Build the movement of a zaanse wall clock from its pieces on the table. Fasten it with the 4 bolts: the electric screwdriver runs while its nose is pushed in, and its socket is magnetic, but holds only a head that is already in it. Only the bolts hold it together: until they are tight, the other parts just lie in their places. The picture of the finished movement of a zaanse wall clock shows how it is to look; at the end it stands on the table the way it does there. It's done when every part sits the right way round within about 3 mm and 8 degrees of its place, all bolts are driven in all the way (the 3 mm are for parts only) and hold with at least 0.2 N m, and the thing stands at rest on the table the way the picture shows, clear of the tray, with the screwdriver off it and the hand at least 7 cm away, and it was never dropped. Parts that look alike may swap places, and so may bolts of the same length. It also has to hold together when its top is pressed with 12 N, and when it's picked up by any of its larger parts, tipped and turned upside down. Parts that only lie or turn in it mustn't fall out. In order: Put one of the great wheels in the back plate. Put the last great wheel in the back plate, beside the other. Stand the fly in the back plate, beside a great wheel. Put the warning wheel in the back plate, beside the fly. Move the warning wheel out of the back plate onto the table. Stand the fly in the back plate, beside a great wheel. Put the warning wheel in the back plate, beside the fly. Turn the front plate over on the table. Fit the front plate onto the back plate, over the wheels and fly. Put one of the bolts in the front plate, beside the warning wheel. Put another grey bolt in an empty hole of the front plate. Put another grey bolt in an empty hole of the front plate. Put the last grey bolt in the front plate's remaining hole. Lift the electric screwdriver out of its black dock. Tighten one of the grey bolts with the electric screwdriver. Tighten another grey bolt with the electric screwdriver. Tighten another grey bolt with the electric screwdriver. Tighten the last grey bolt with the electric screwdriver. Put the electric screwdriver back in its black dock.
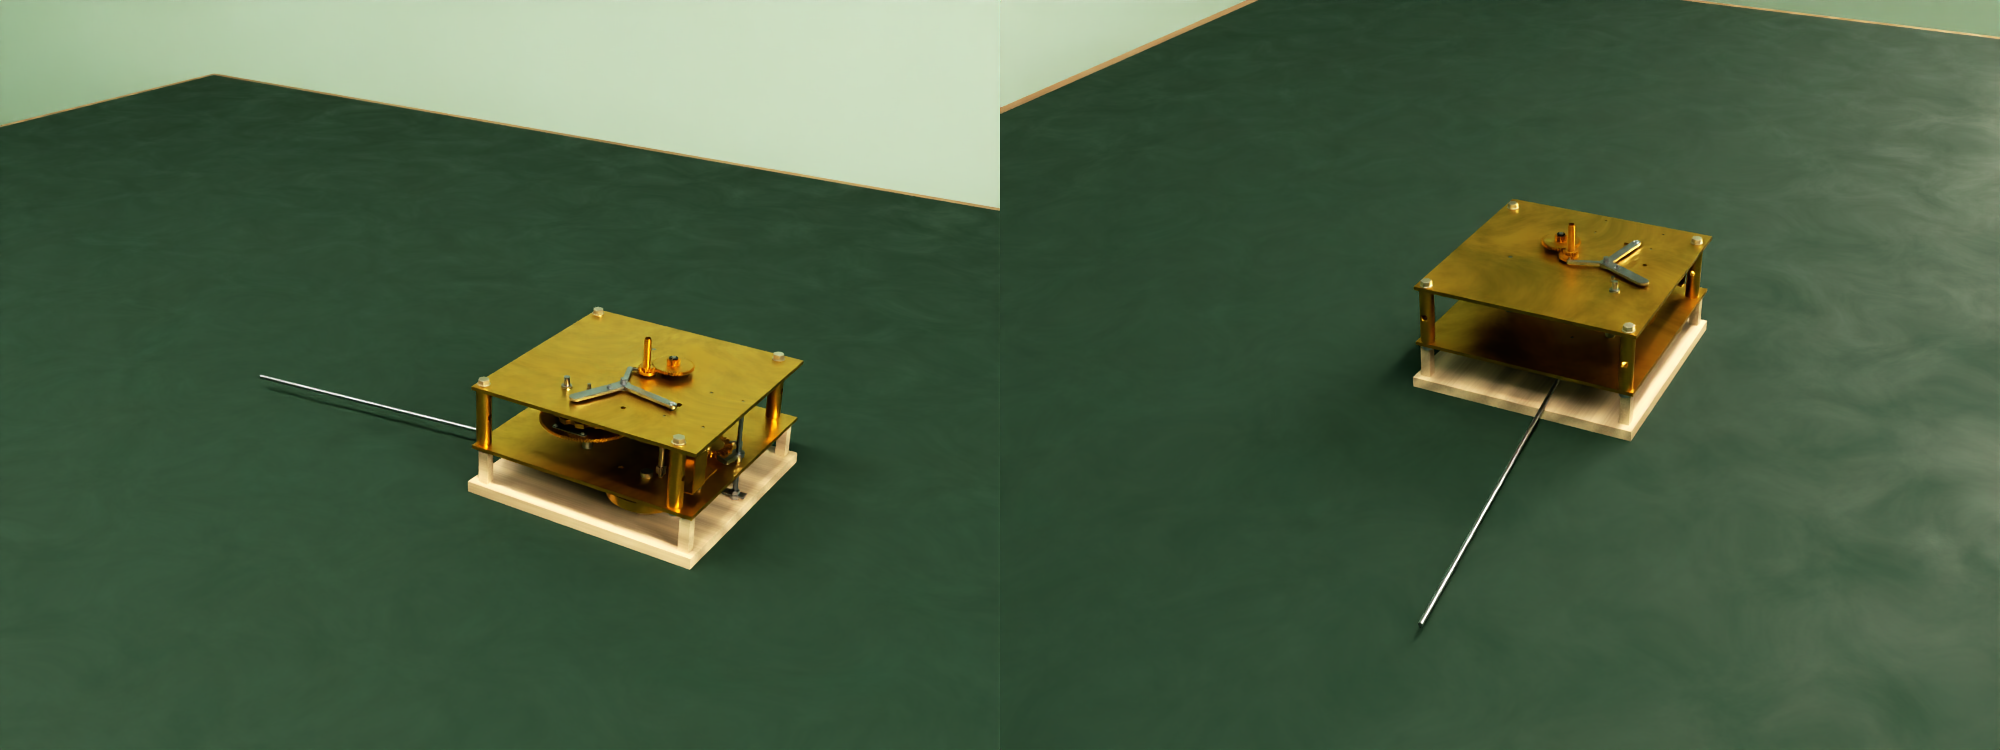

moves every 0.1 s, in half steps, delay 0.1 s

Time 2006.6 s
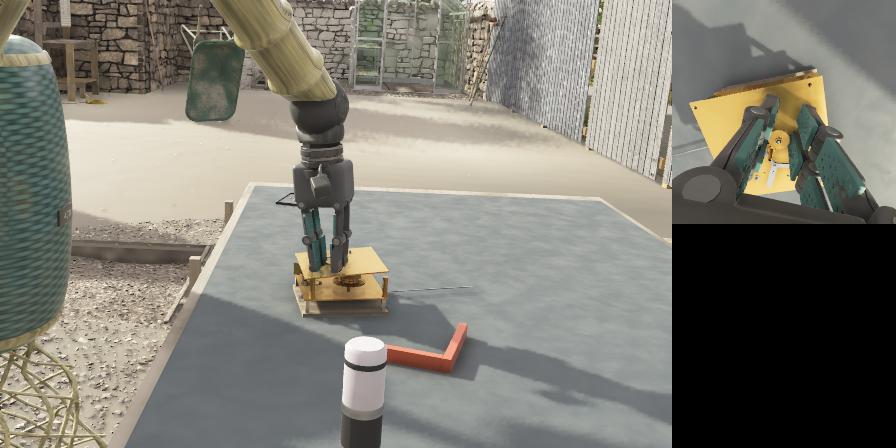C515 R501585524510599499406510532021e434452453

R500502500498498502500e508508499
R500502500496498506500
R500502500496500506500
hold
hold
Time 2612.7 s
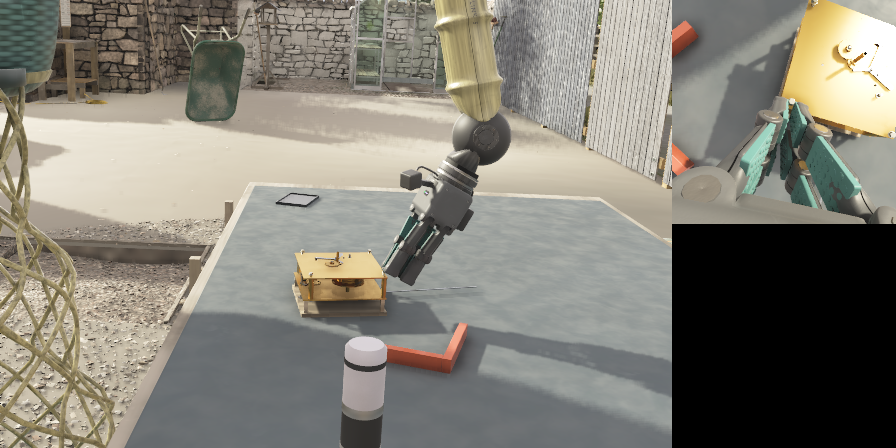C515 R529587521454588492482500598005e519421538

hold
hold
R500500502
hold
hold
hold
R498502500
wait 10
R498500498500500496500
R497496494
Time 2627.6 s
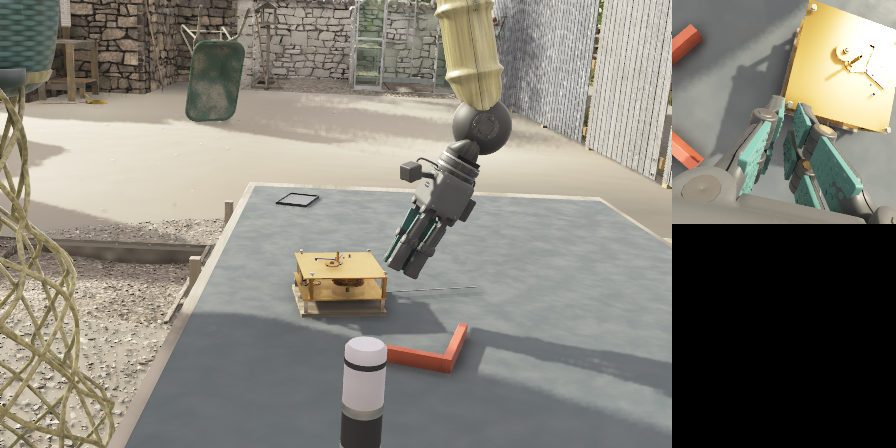C515 R530583520457590494484499599012e519417535

R496482502
hold
hold
hold
hold
R498498500
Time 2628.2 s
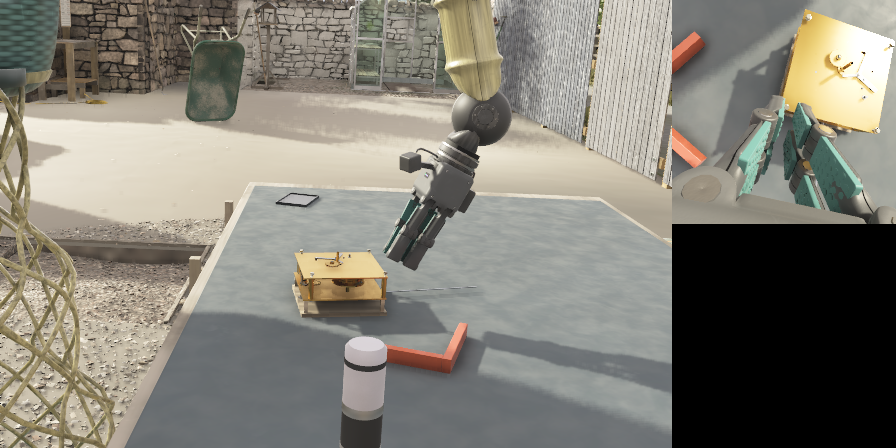C515 R529580520456590494484499599012e518414535

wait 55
R498496500
R498488500
R500478500
R500470502
R498468502
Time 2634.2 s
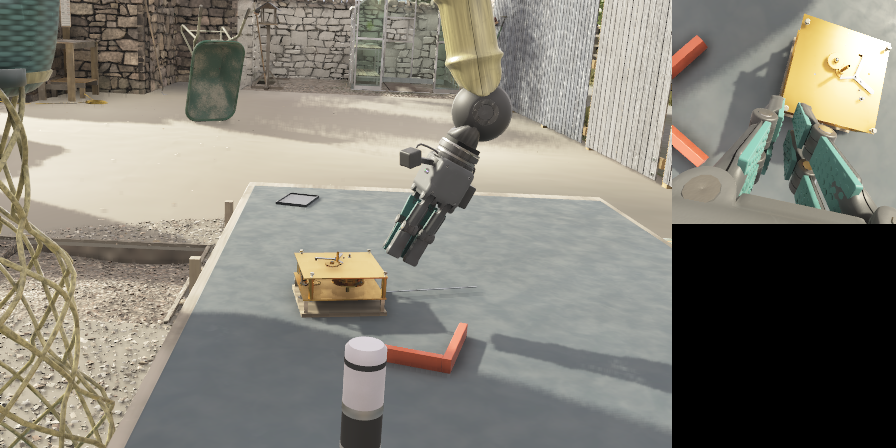C515 R529578520457590494484499599012e517411535

R498472500
R500480500
hold
hold
hold
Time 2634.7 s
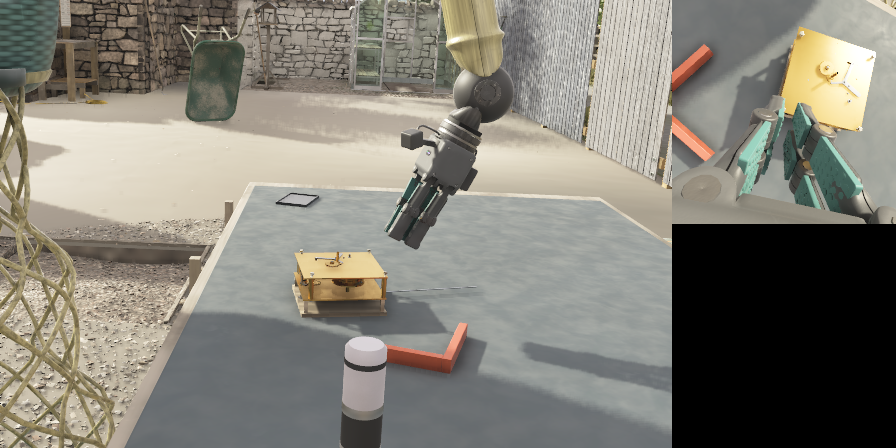C515 R529572520457590494484499599012e515406535

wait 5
R498498500
hold
hold
B500500499
R498498496 B500500493
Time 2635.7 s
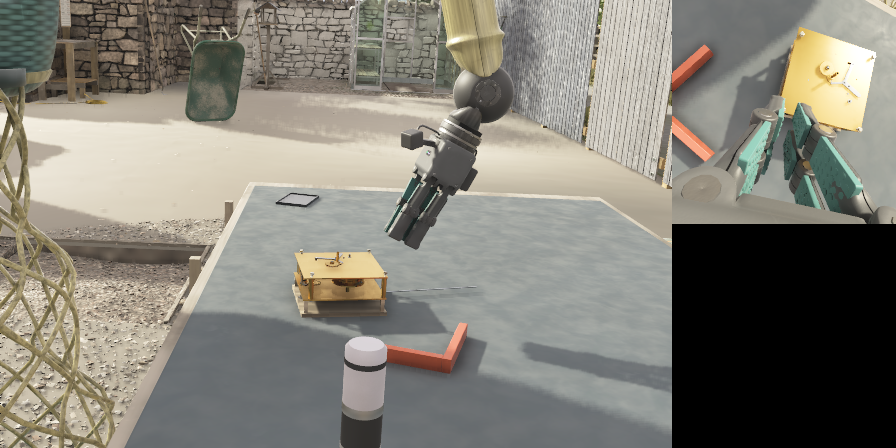C515 R529572520457590494484499599012e515406534

R496498480500504500500 B500500483
R492500459500508500500 B500500472
R487500443500508500500 B500500462
R483500440500508500500 B500500452
R480498445500510500500 B500500443
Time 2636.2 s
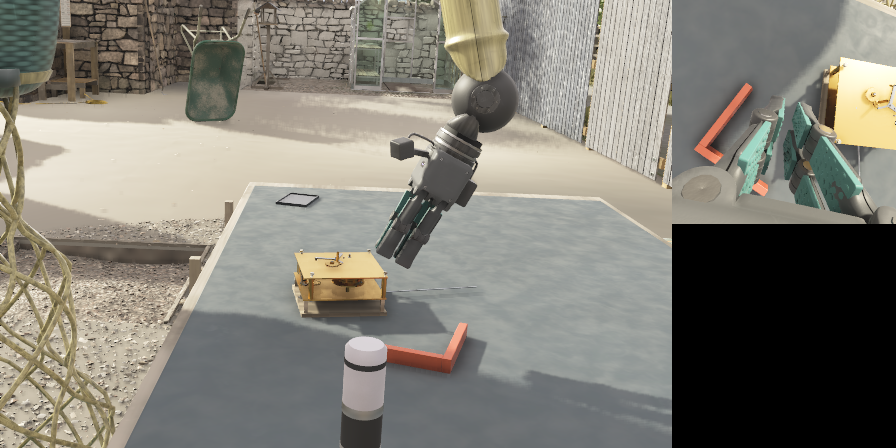C515 R523572492456590500499499600012e514406515

R478498449500508500500 B500500436
R480498456500506500500 B500500431
R479498463500506500500 B500500426
R482498475499506498500 B500500423
R485498482 B500500423
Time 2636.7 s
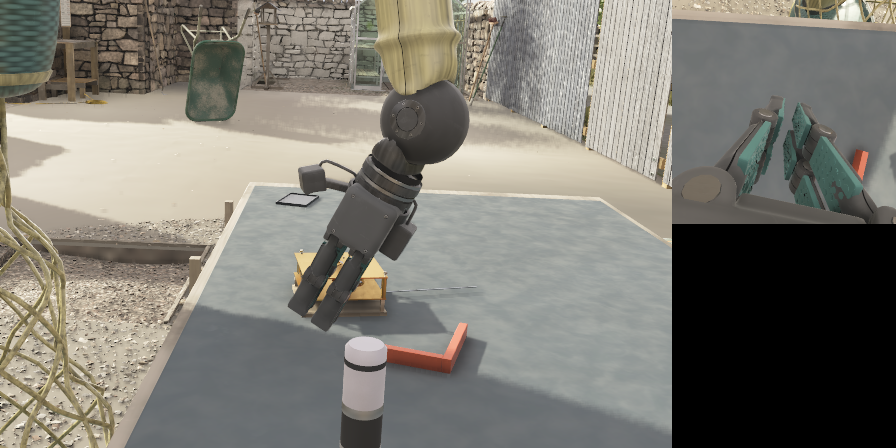C515 R495572436458590515532499595012e496406462

R491498491500502500500 B500500424
R497498502 B500500426
R504498509500498500500 B500500430
R514496517 B500500437
R523496523497496500500 B500500444
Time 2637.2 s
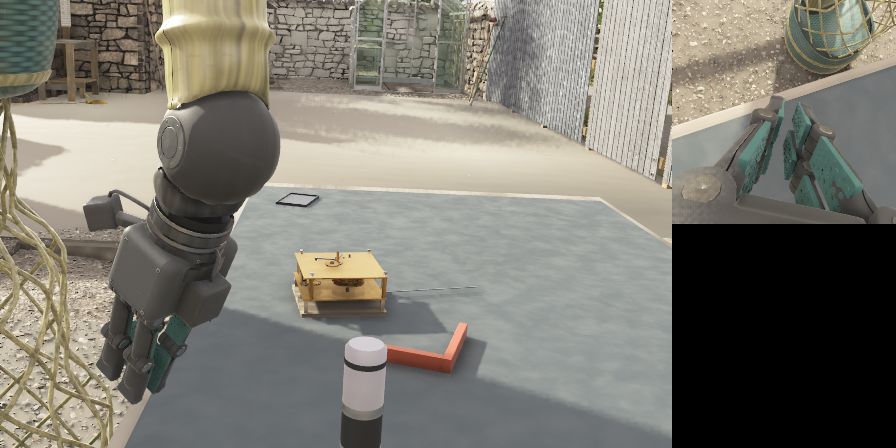C515 R457572396465590527558499582012e464405420

R530496529497494500500 B500500452
R535498533499492501500 B500500462
R543496536500492500500 B500500473
R550496540500490500500 B500500484
R554498542500490500500
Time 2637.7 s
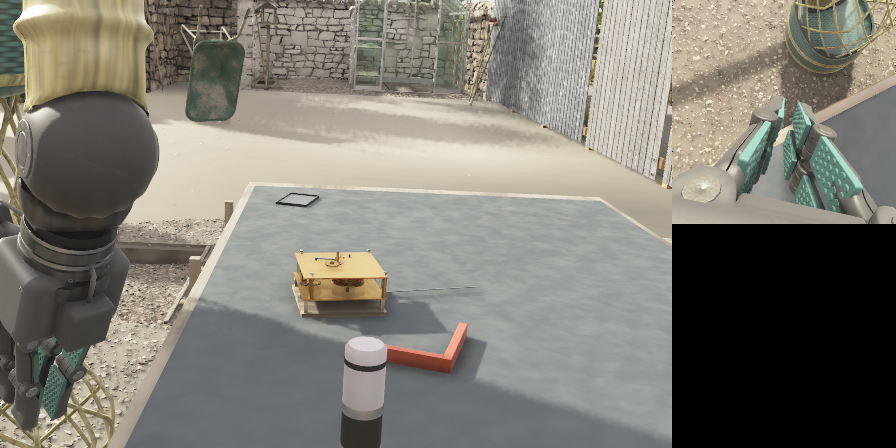C515 R444572388467590529564499577012e448404409

R551500539499492502500
R537500530499494502500
R520500516500496500500
R506502505
hold
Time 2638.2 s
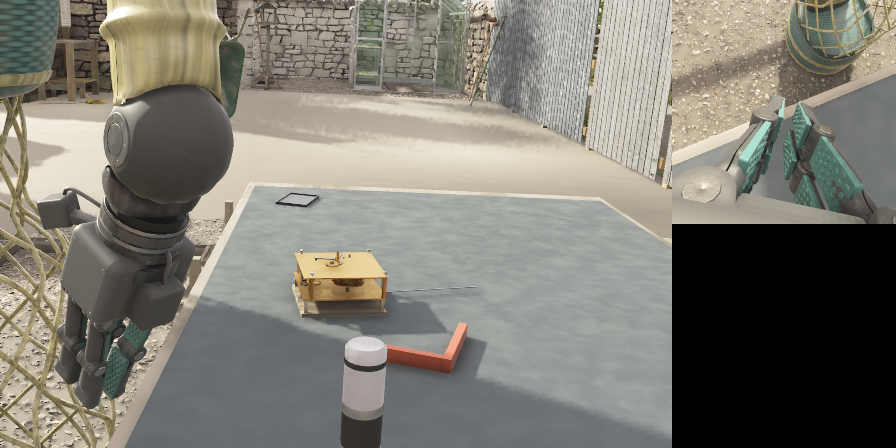C515 R453571395465590526560500580012e454405415

R499508489501500498500
hold
R500498500
hold
R499496507
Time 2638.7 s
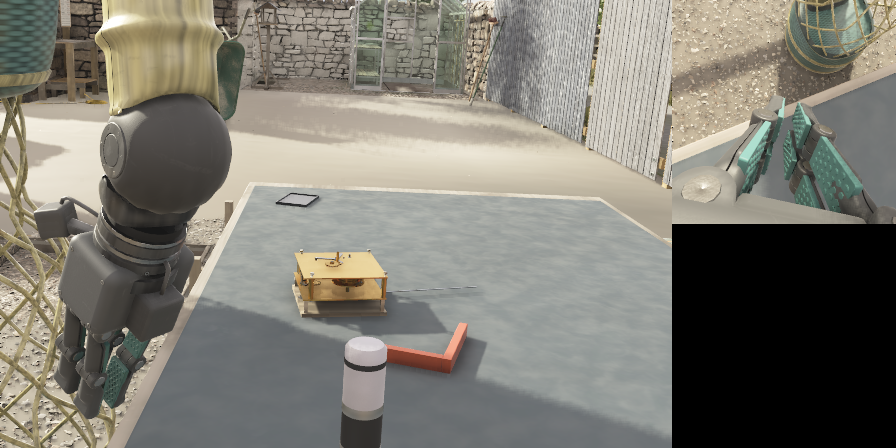C515 R453572393465590527560499580012e453406414

hold
hold
hold
hold
hold
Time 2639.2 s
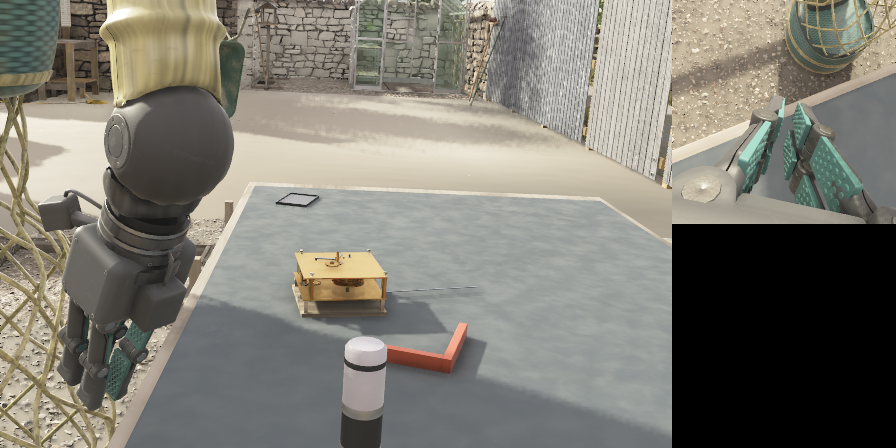C515 R453571395465590527560499580012e453406414

hold
hold
hold
hold
R500494503500500500505
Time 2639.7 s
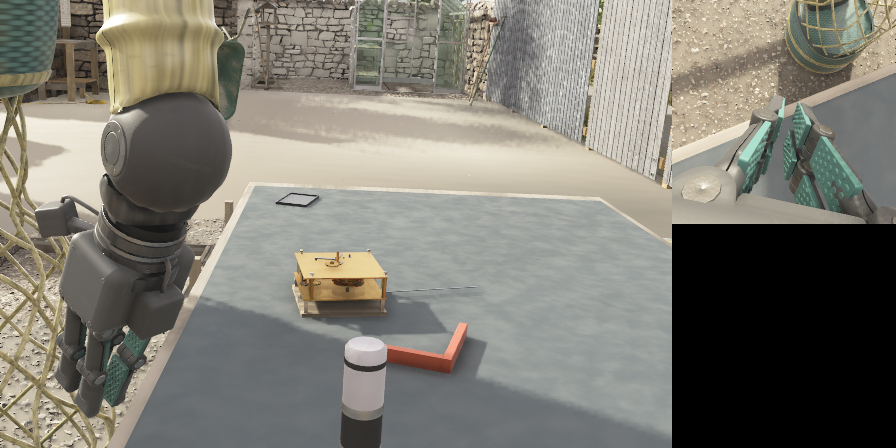C515 R453572394465590527560499580012e453406414

R510492498498500499500
R520486491498498496500
R535474485496498492500
R549462483493498489509
R561452482492496488500
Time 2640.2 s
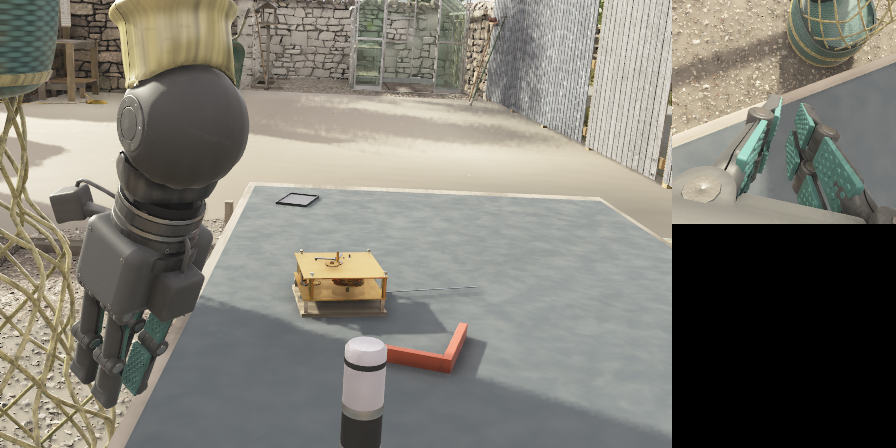C515 R459568391469592525559498581022e452403414

R567446480490496487505
R570446477490496487500
R571448472491496485507
R571448472491496485500
R571448475490494487505
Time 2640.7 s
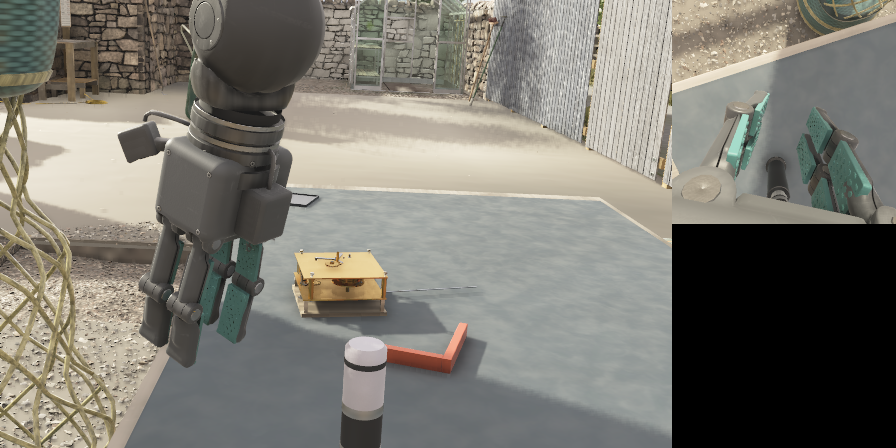C515 R478553384481597515556498583040e451393419

R574452478490494487500
R573462479490496487507
R574474475490496484500
R573484474491496485504
R563492476492496488500
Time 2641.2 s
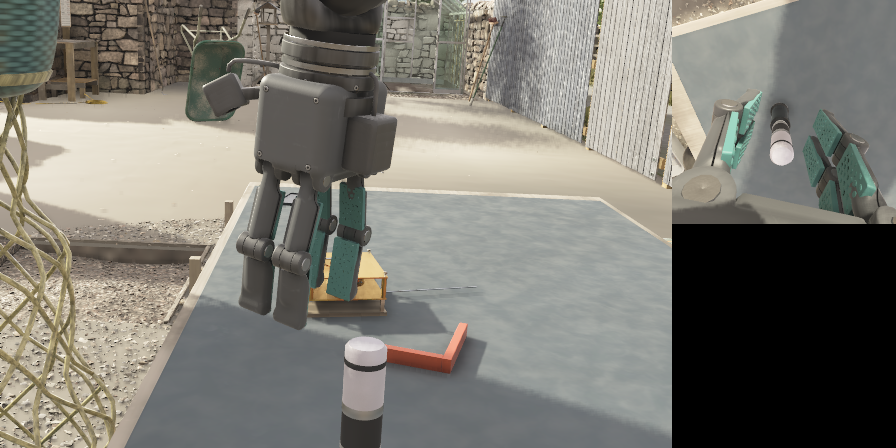C515 R498543377493600506551499586059e451388423

R552496483490496490500
R536498490493498492500
R519496495497498495500
R508498496
R503500500498500499505
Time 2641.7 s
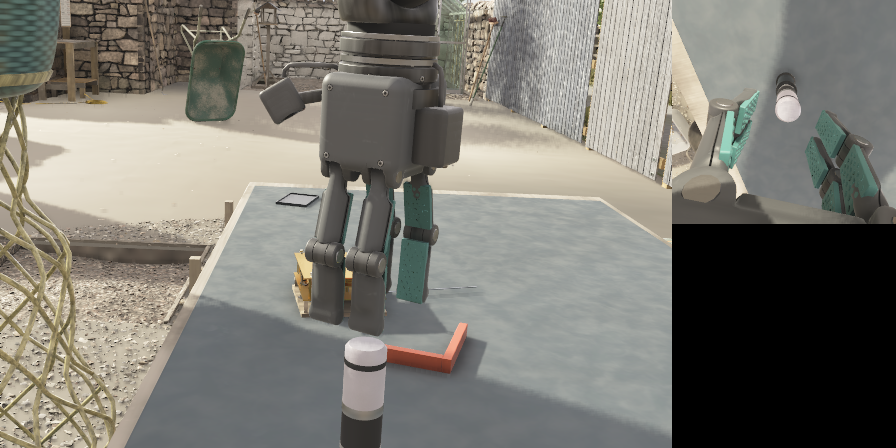C515 R509542373499600500549500587060e453391423

hold
hold
R497496503500500500497
hold
hold
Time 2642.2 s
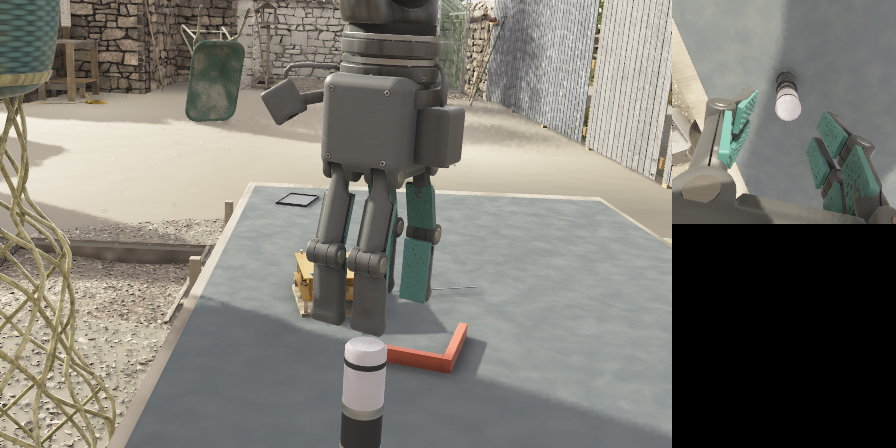C515 R509542373499600500549500587061e453391424

hold
hold
hold
hold
hold
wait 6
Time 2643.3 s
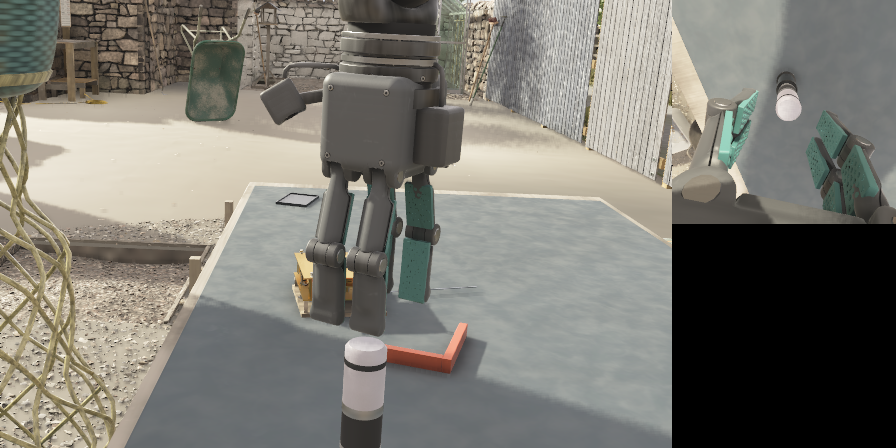C515 R509542373499600500549500587062e453391423

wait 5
R499500502500500500495
R497504503
R496510505500500500488
R497518507
R495528509500500500497
R494538508
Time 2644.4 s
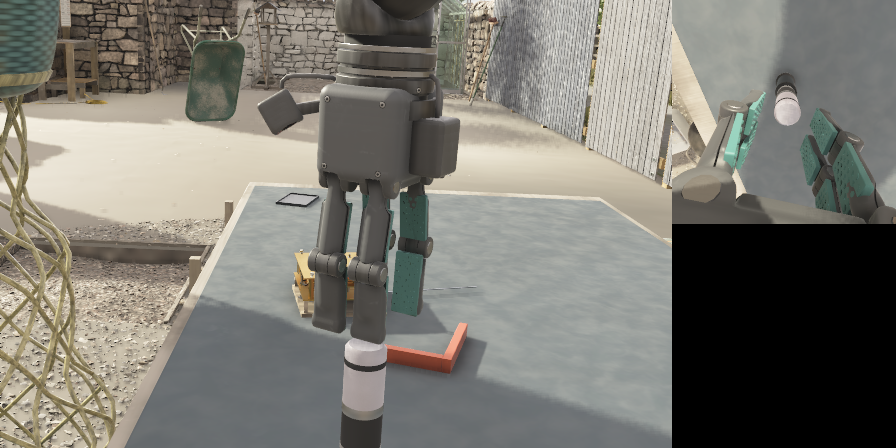C515 R509545374499600500549500587048e454392423

R495542506
R497540503
R499538502
R499532502
R499524502
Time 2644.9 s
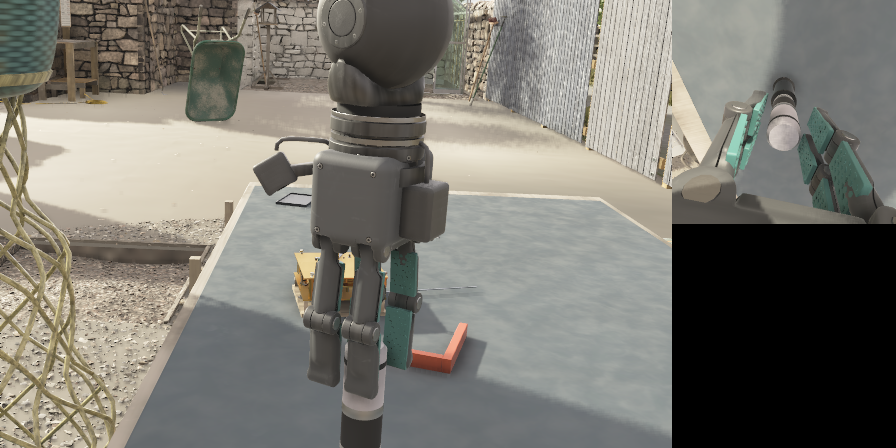C515 R508557375499600500549500587044e457402421

R502512501
R500506500
hold
hold
R500498503
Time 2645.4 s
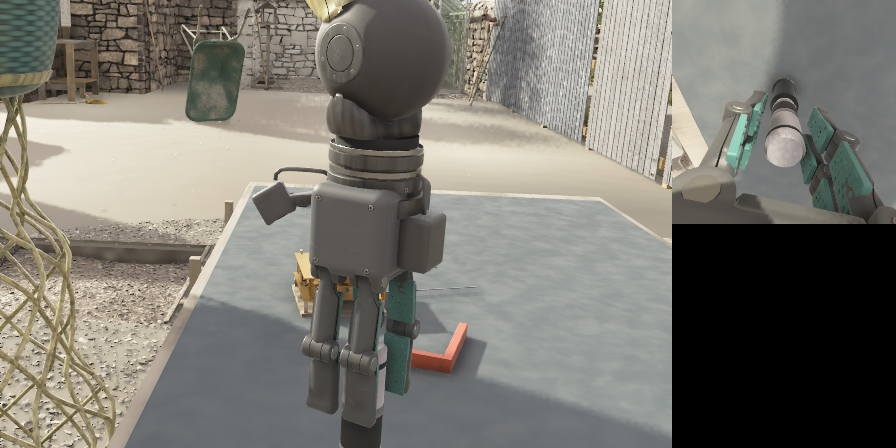C515 R508560375499600500549500587044e457403420

hold
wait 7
R499498502500500500466
hold
hold
hold
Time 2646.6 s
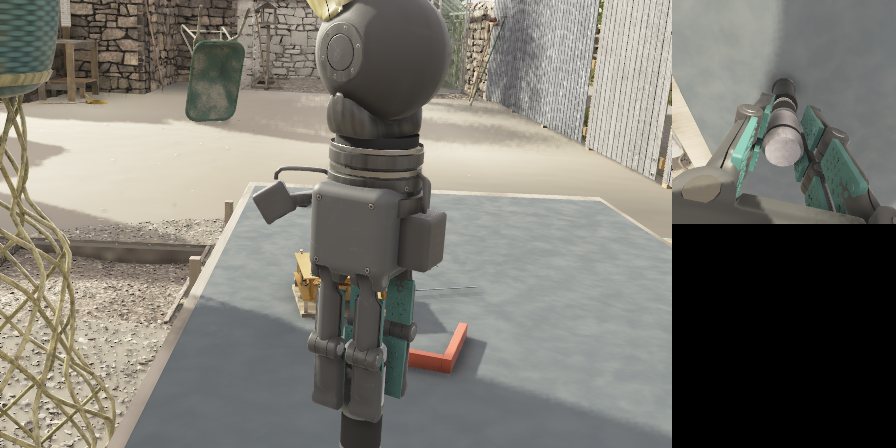C515 R508560375499600500549500587030e457403420

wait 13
R499496502
R499492502
R499484502
R500472503
R500458503
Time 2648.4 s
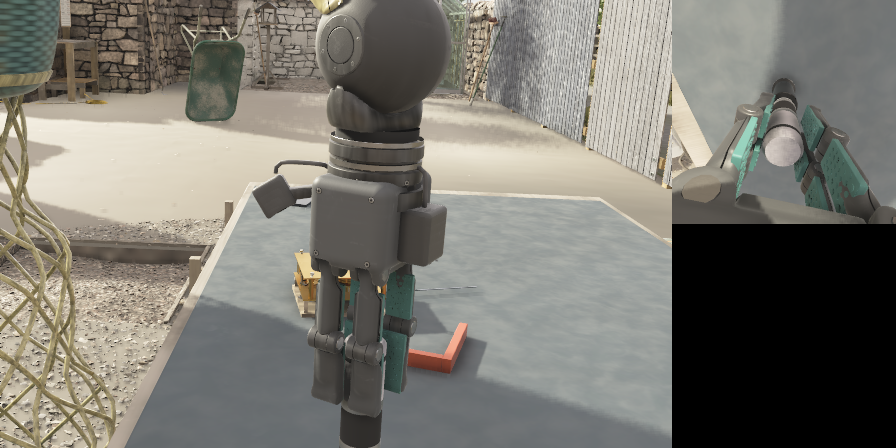C515 R508558375499600500549500587030e457402421

R499448502
R497440503
R499434504
R499432502
R499432502500500500500
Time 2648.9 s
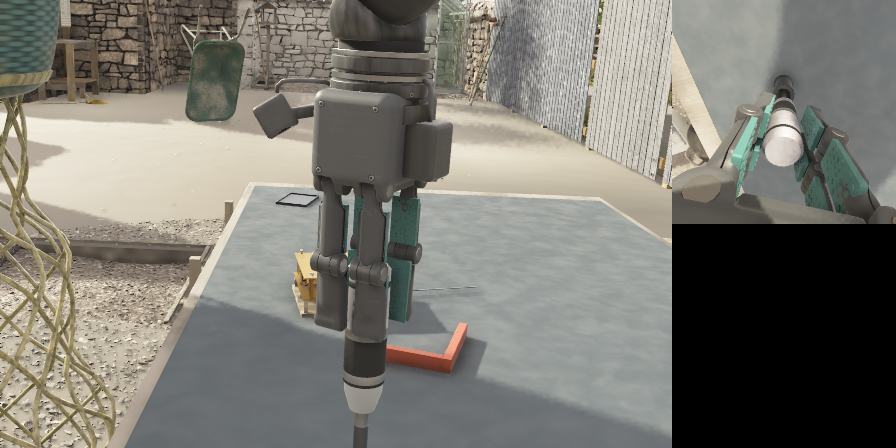C515 R508543375500600500549500587030e453391423

R500436500
R501444498
R502458501
R502470501
R499482502
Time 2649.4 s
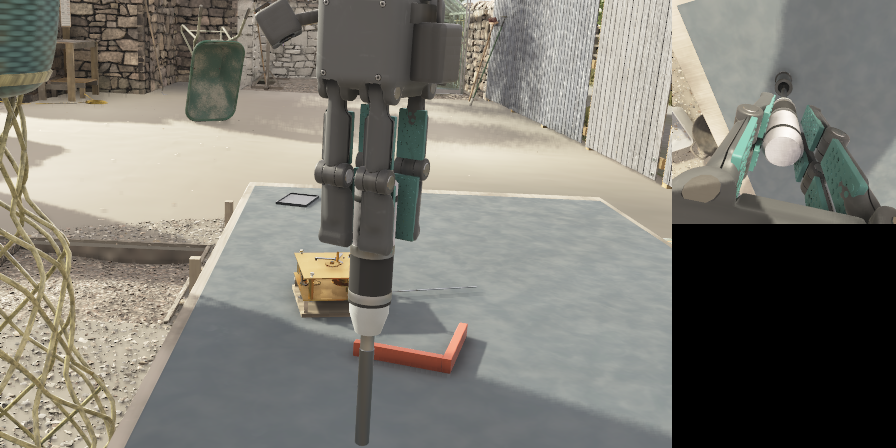C515 R508529375500600500549500587030e449381426

R499490502
hold
hold
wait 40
E513500
E540500
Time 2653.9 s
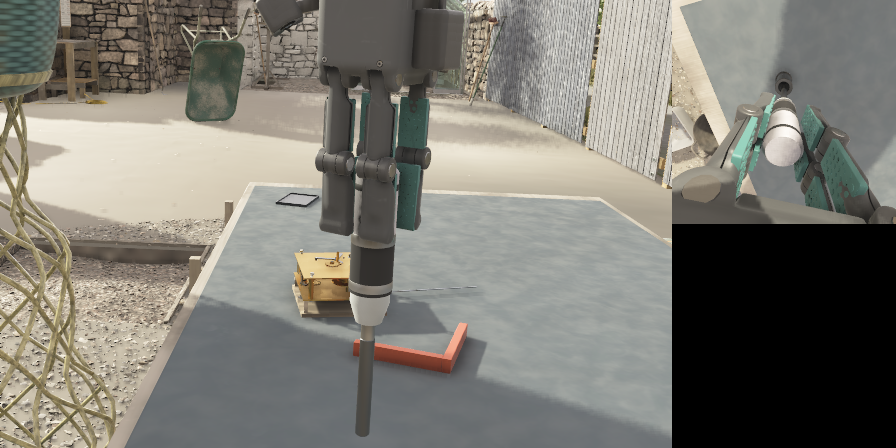C515 R508528375500600500549500587030e448380427

E574500
E604500
E621500
E621500
E605500
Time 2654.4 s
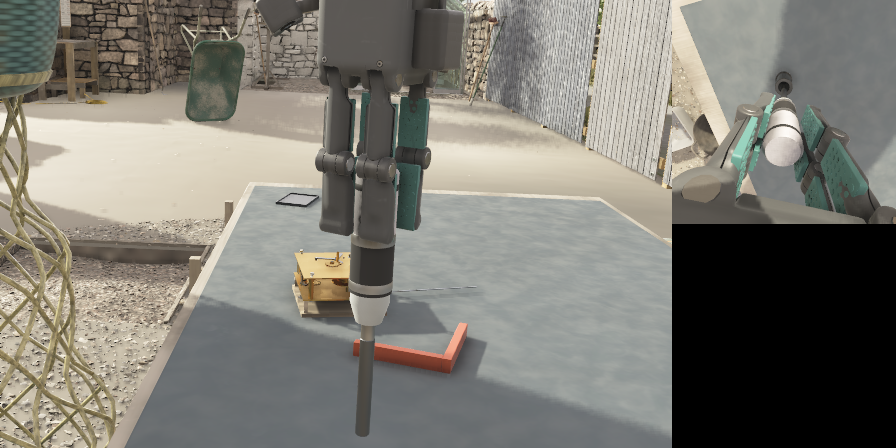C515 R508528375500600500549500587030e448380427

E573500
hold
hold
hold
hold
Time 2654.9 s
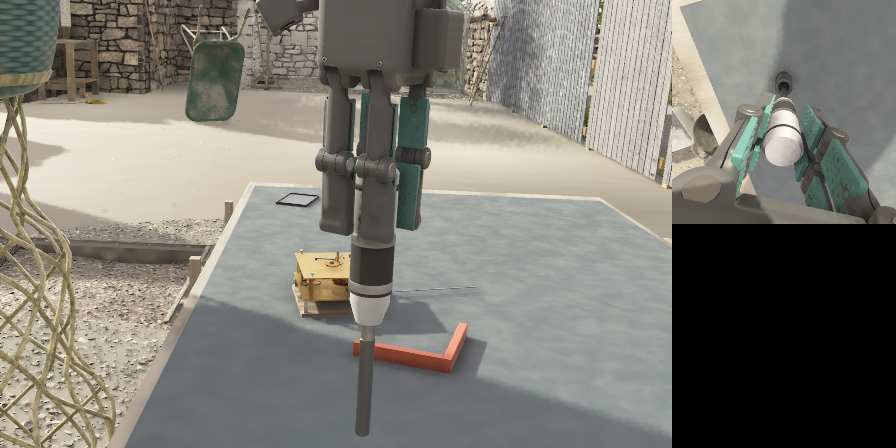C515 R508528375500600500549500587030e448380427

hold
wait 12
R499496506500496500500
R497496514500490500500
R495498529500480500500
R494498543500466500500
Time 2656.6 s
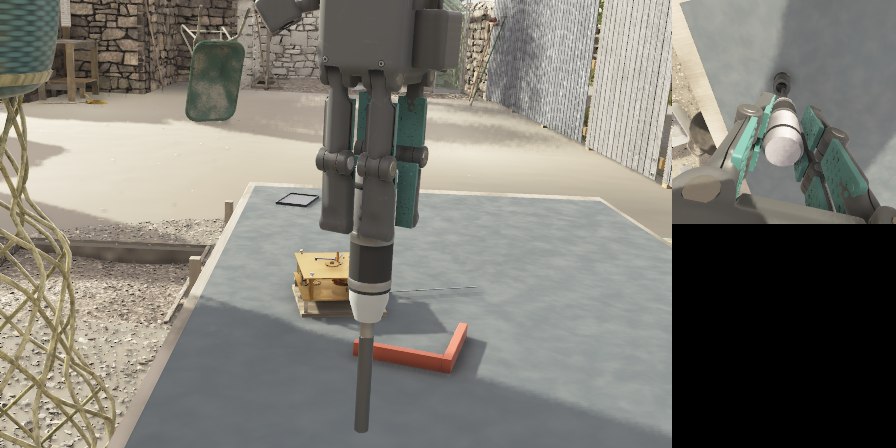C515 R508528376499600501544500590030e448379427

R493496553500454500500
R491496565500446500500
R489498571500442500500
R489500573502442500500
R491500571502442500500
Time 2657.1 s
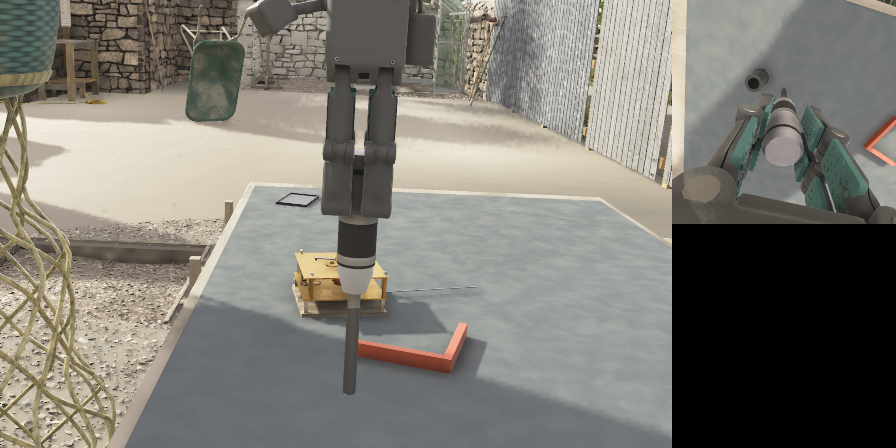C515 R506528395500600500492500600030e443373428

R489500569502440500500
R489498571500440500500
R489498571500440500500
R491500573502440500500
R491500571502442500500
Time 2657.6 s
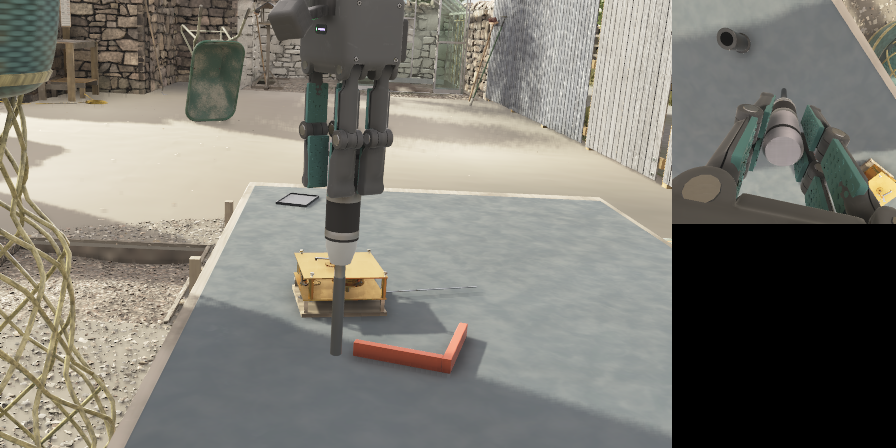C515 R503529412500600500443500582030e441369430

R489500569500442500500
R489498571500440500500
R491498573502440500500
R491498573502442500500
R489500571500442500500
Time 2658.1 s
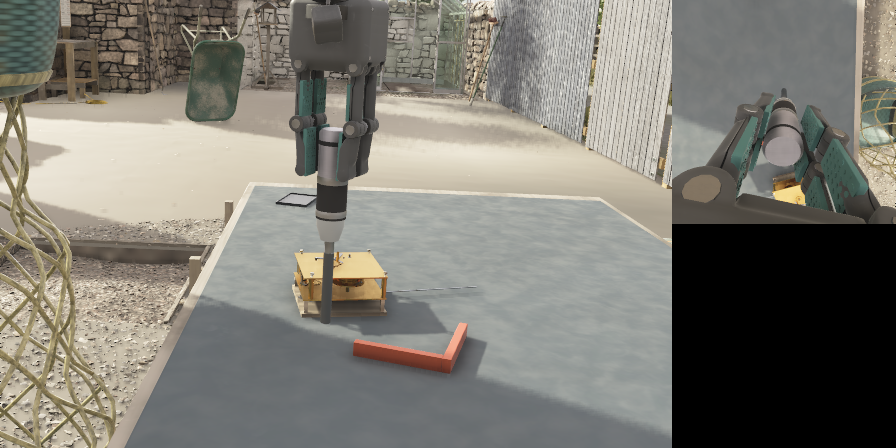C515 R501529432500600500407499537030e441367432

R489500571500440500500
R489500573502440500500e508496519
R489500571502442500500
R489500571500440500500
R489500569500440500500
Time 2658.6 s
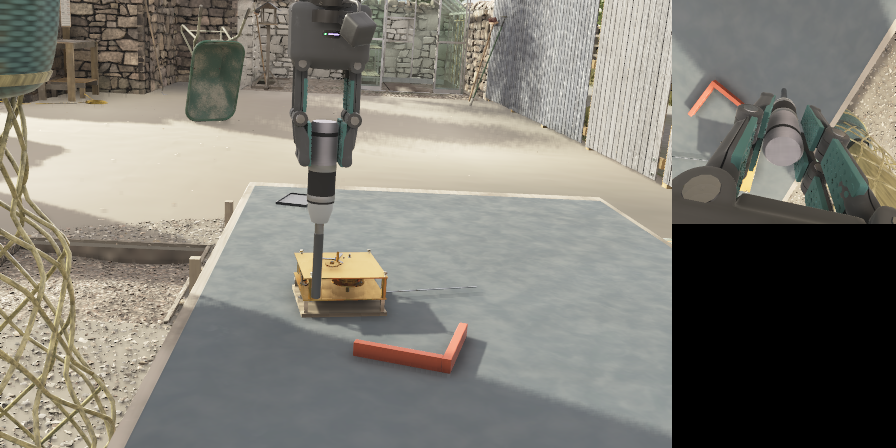C515 R498530452500600500402500481030e443366438

R491500569500442500500
R491500571502442500500
R491500573502440500500
R489500571500440500500e513508509
R489500569500440500500
